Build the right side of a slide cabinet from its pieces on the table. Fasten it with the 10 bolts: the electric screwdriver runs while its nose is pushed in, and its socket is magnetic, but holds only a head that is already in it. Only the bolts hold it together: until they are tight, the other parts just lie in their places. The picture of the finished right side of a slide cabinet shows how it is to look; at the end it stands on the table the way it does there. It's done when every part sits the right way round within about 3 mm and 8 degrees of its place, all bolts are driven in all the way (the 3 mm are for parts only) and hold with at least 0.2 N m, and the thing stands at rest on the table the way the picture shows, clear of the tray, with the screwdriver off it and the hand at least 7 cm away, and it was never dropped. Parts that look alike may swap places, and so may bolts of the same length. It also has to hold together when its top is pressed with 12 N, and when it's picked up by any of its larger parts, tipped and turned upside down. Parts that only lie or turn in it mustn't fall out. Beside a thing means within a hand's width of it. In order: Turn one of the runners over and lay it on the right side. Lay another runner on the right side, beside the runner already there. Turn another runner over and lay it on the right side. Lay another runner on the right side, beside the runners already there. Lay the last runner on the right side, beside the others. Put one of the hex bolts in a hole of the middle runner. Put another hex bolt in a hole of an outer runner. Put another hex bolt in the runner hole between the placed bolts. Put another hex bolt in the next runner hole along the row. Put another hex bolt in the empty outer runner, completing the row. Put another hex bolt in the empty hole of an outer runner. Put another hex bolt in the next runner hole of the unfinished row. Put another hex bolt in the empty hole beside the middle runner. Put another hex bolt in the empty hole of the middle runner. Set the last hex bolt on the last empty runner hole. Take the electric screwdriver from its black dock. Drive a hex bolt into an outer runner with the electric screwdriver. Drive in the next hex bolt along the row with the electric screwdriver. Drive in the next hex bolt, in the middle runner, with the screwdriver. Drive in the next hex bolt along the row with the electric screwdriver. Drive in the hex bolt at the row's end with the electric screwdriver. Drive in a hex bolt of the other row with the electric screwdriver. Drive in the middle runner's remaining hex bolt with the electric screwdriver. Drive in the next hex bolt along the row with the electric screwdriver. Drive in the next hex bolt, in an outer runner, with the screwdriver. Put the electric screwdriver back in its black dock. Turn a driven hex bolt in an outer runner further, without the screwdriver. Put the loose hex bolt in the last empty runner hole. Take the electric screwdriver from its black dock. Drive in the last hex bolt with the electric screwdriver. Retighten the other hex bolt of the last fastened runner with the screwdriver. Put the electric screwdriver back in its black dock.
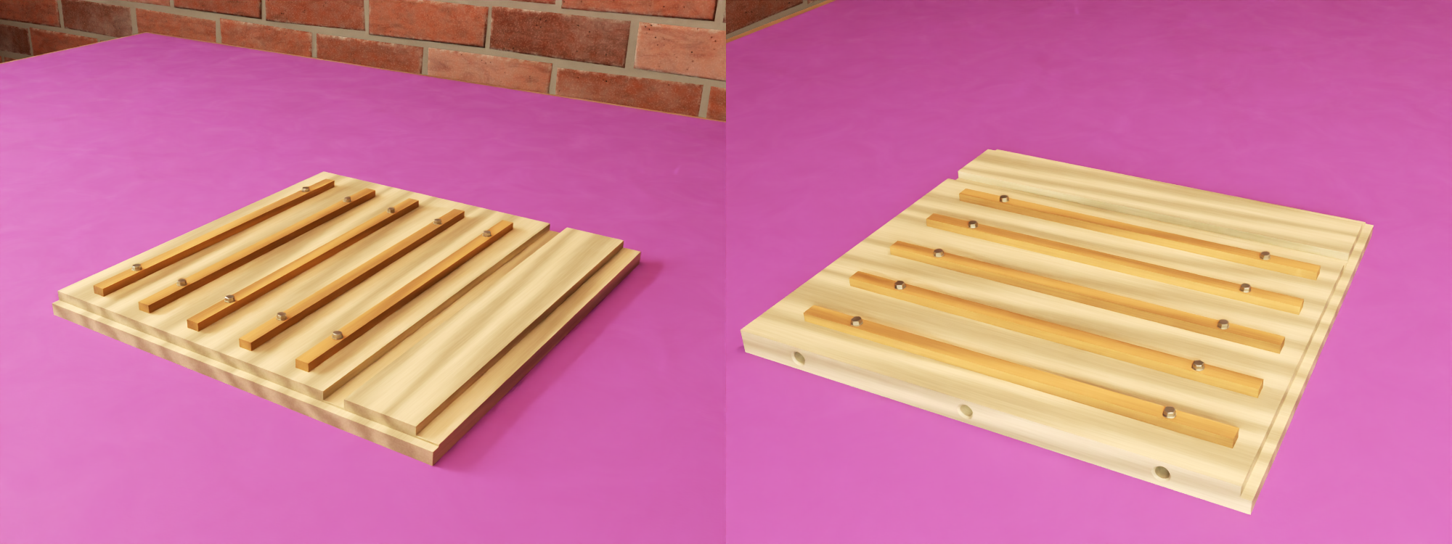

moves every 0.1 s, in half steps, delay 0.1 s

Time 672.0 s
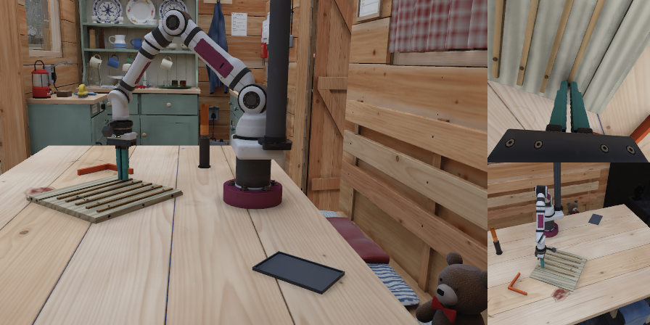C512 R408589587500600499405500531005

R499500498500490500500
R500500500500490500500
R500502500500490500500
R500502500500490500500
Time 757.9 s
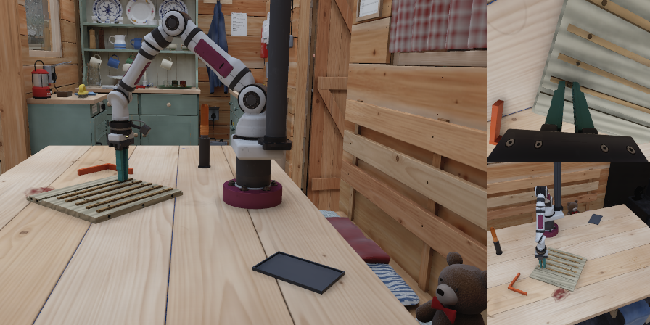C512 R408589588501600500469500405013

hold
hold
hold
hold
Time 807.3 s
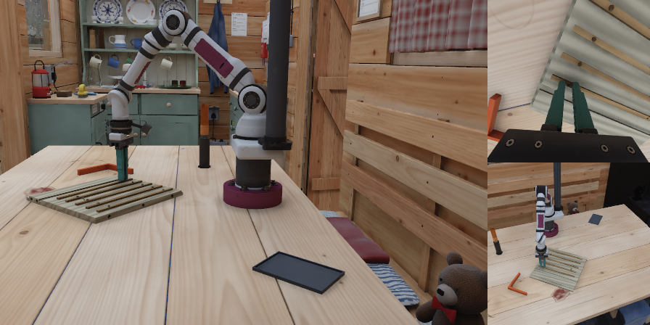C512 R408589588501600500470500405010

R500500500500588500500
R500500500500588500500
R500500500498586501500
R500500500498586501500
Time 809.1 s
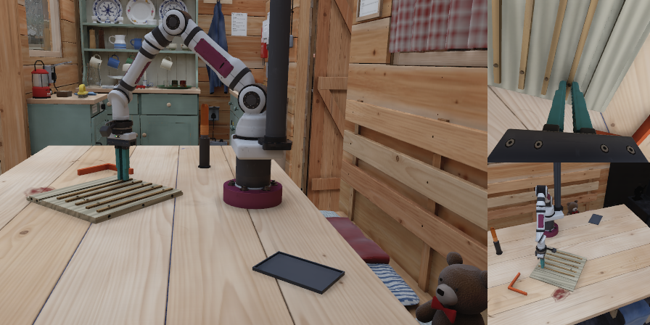C512 R408589587500600500408500539010

R500500500
hold
hold
hold
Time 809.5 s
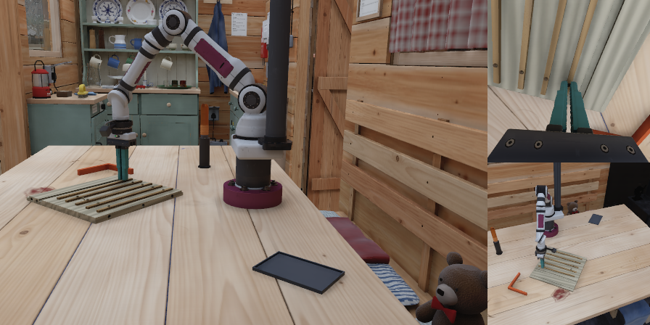C512 R408589587500600500408500539005

hold
hold
hold
R500502500500498500500
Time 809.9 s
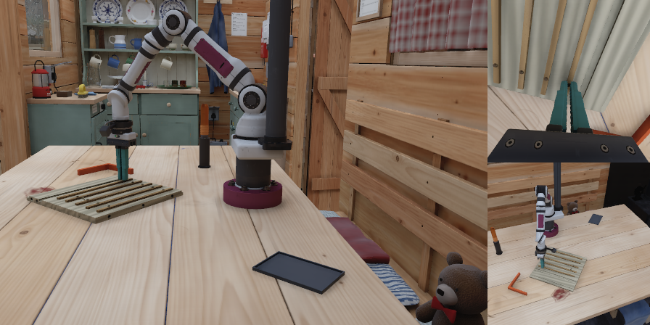C512 R408589587500600500408500539005

R500504500500496500500
R500508500500494500500
R500510500500494500500
R500512500500494500500
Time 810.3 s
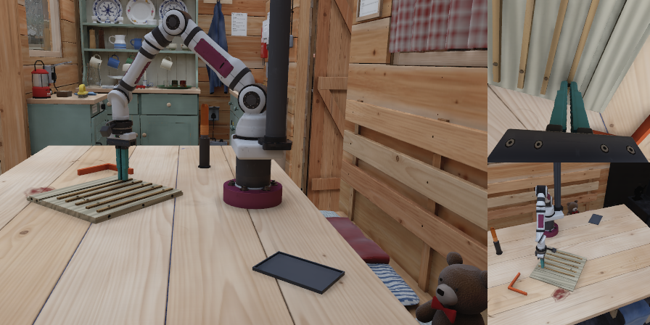C512 R408589587500600500407500537005

R500512500
R500514500498496501500
R500514500498496501500
R500516500500496500500
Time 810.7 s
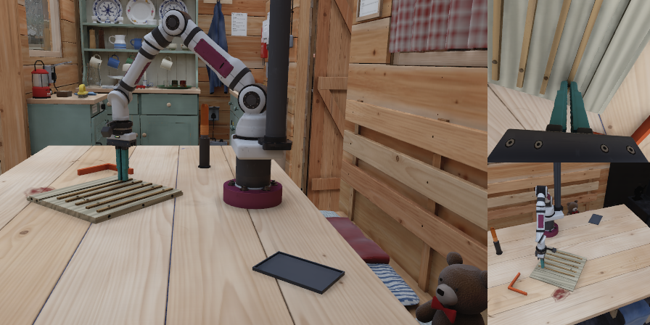C512 R408589587500600499406500534005

R500516500500496500500
R498516501500496500500
R498516501500496500500
R498516501500496500500
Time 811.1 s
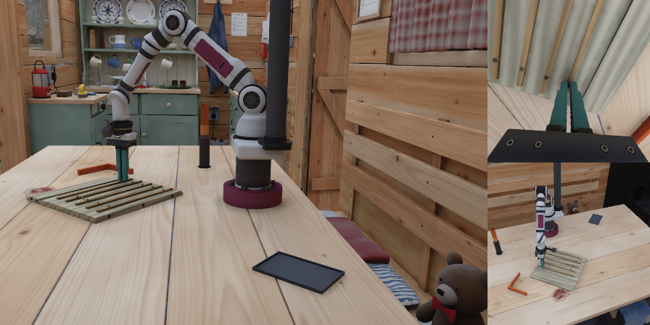C512 R408589587500600499405500532005

R498516501500496500500
R498516501500496500500
R498516501501496502500
R498514501501496502500
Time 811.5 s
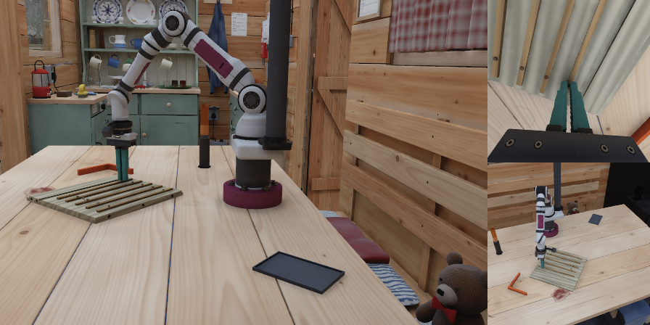C512 R408589587501600499405501530005

hold
R500516500500496500500
hold
R500514500500496500500
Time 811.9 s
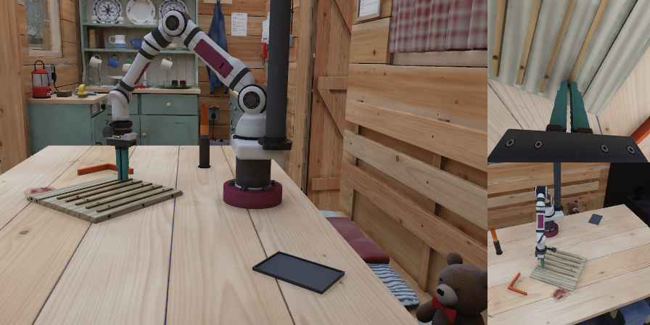C512 R408589587500600499404501529005

R500516500500496500500
R500516500500494500500
hold
R500516500500496500500
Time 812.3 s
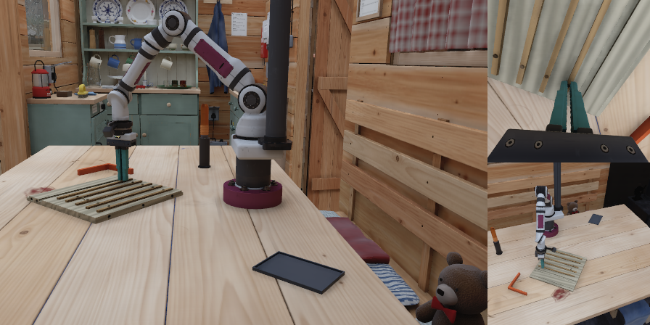C512 R408589587500600499403501526005

hold
R500516500501496502500
hold
R501516502500496500500
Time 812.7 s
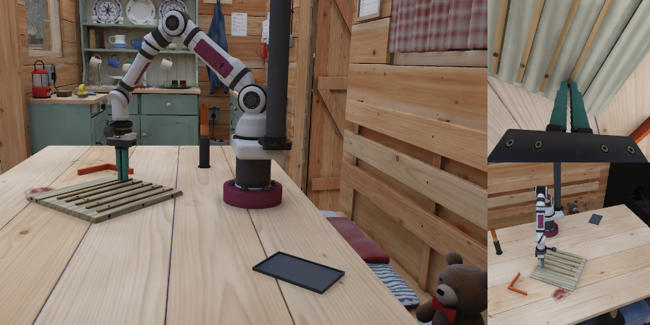C512 R408589587500600499403500525005

hold
R500516500500494500500
hold
R500516500500496500500
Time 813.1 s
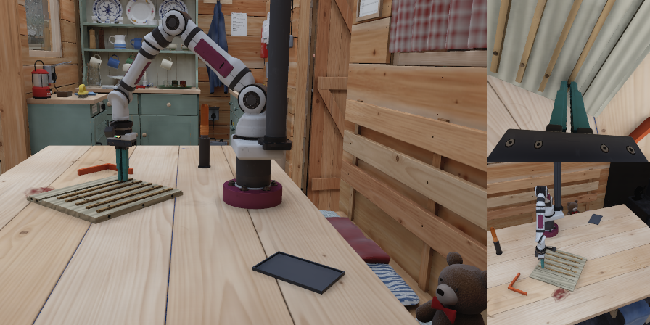C512 R408589587500600499403500523005

R500516500500496500500
R500516500500496500500
R500516500500496500500
R500516500500496500500
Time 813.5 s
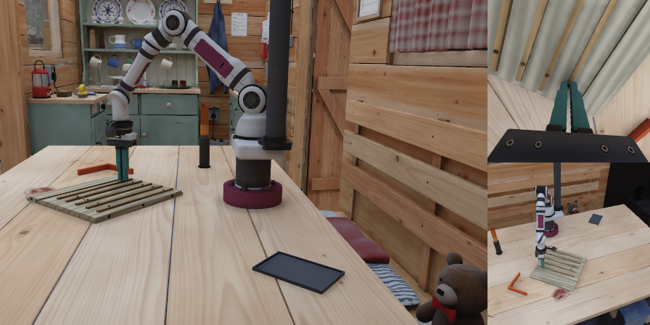C512 R408589587500600499402500521005

R500516500500496500500
R500516500500496500500
R498516501500496500500
R498516501500496500500
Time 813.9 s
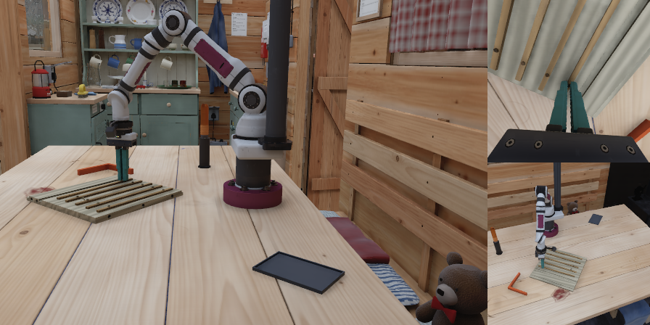C512 R408589587500600499402500519005

R500516500500494500500
hold
R500514500500496500500
R500514500500496500500
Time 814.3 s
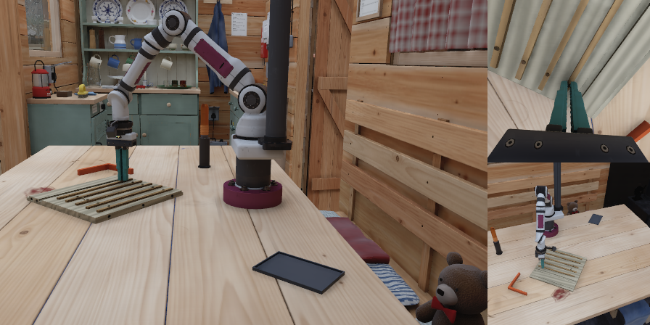C512 R408589587500600499401500517005

R500516500500496500500
R500516500500496500500
R500516500500496500500
R500516500500496500500
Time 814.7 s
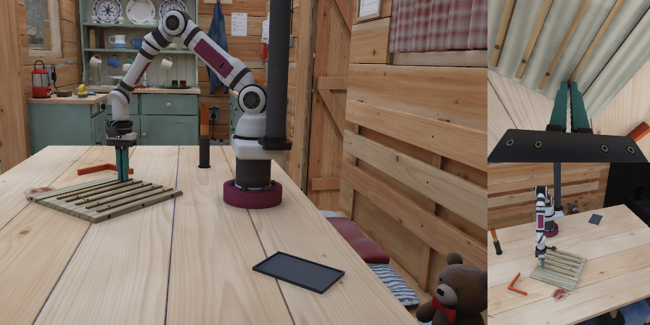C512 R408589587500600499401500515005

R500516500500496500500
R500516500500496500500
R500516500500496500500
R498516501500496500500
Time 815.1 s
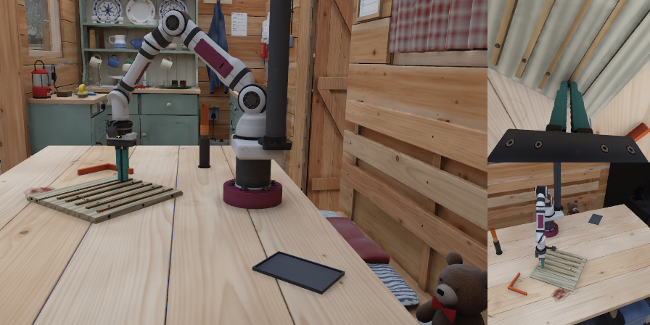C512 R408589587500600499401500513005

R498516501500496500500
R498516501500494500500
hold
R498514501501496502500
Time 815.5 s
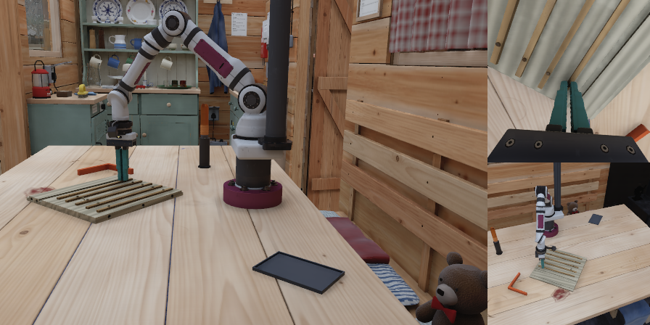C512 R408589587501600499401501511005

R498514501501496502500
hold
R498514501500496500500
R498514501500496500500
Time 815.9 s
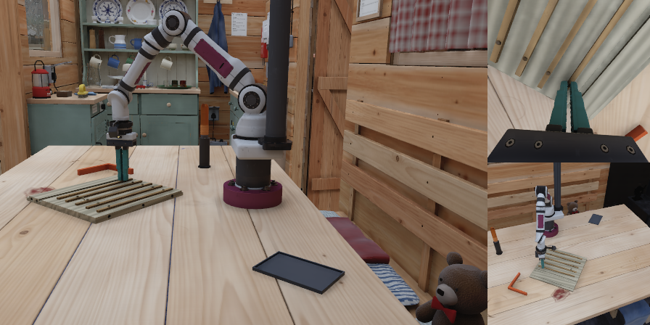C512 R408589587500600499400500510005

R498514501500496500500
R498514501501496502500
R498514501501496502500
R498514501500496500500
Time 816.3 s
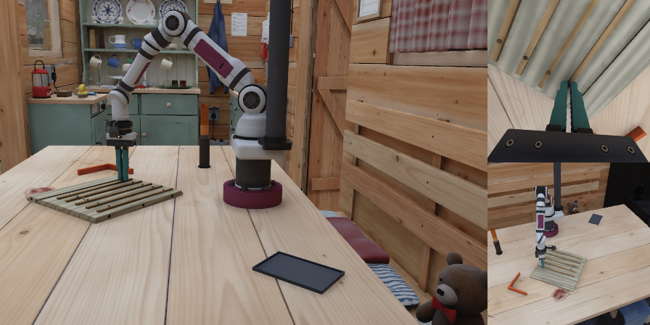C512 R408589587500600499400501508005

R498514501500496500500
R500514500500496500500
R500514500501496502500
R500514500501496502500
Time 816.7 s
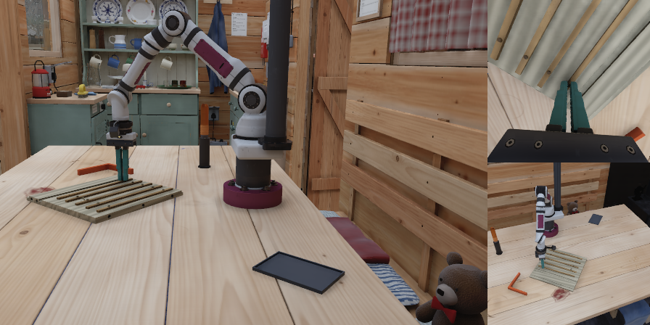C512 R408589587501600499400501506005

R500516500500496500500
R500516500500496500500
R500514500500496500500
R500514500500496500500
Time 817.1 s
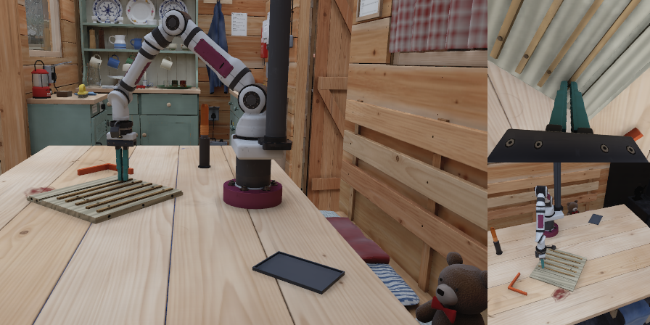C512 R408589587500600499400500504005

R500516500500494500500
hold
R500516500500496500500
R500516500500496500500
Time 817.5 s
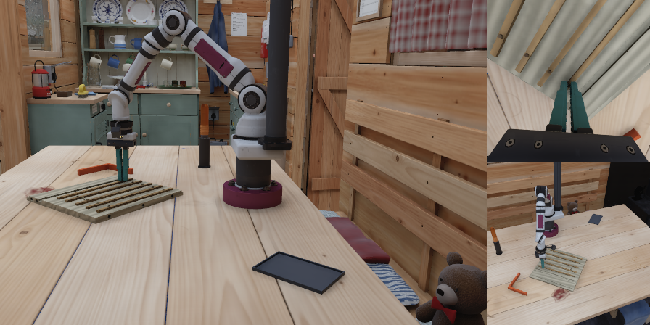C512 R408589587500600499400500501005

R500516500500496500500
R500516500500496500500
R500514500500496500500
hold
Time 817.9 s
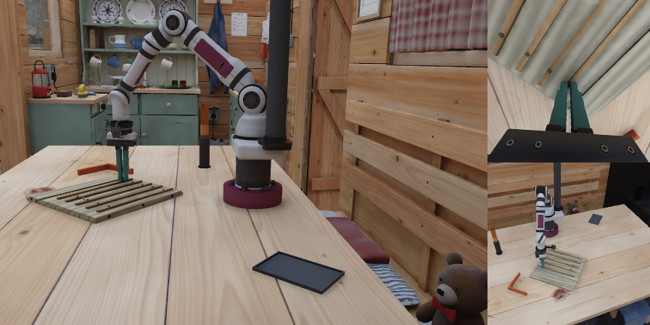C512 R408589587500600499400500499005

hold
hold
hold
hold
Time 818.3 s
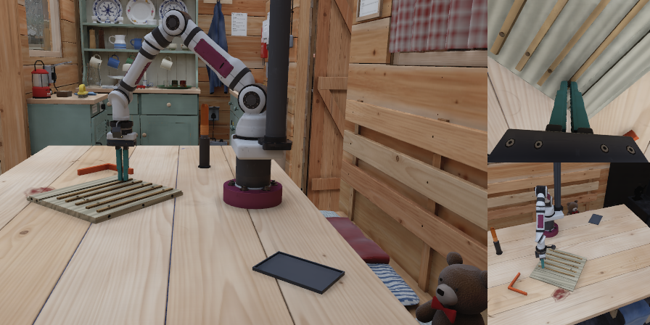C512 R408589587500600499400500499005

hold
R500510500
R500506500
R500500500
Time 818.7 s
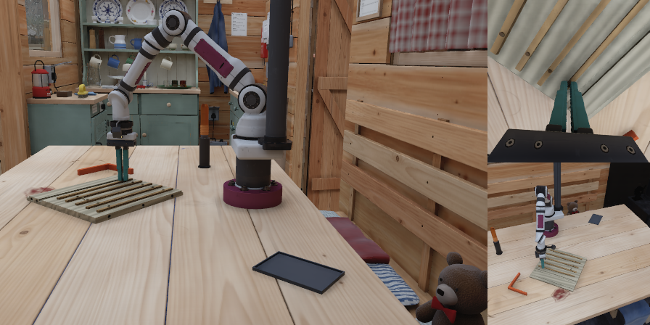C512 R408589587500600499400500499005

R499498498
R499496498
R499496498500498500515
R499496498500500500506
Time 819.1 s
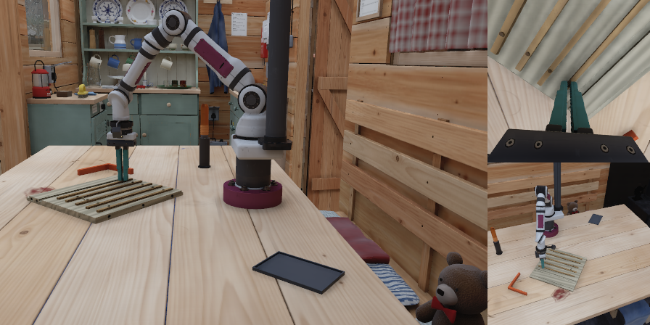C512 R408589587500600499400500498005

hold
hold
hold
hold
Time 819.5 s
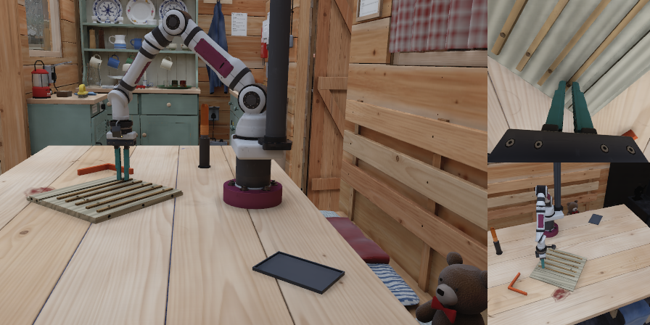C512 R408589587500600499400500498011

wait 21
R500500500500500500503
R500500500500514500500
R501500502500534500500
R501500502500546500500
R500500500500548500496
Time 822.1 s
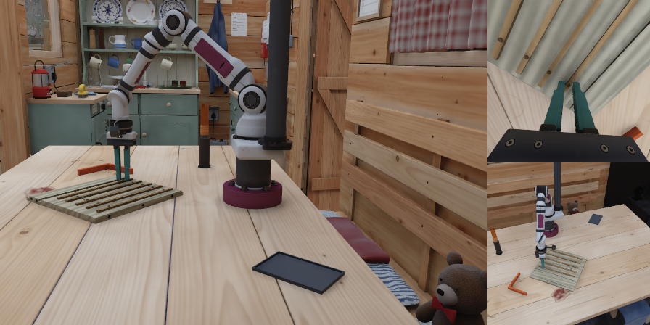C512 R408589587500600499400500509014

R500500500500534500500
hold
hold
R498500501500500500500
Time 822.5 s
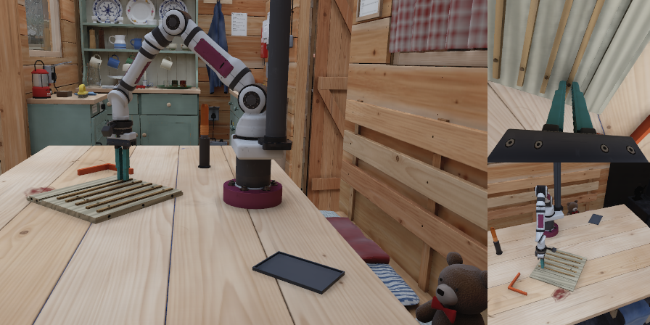C512 R408589587500600499406500533010

hold
R500500500
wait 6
R500500500500500500490
hold
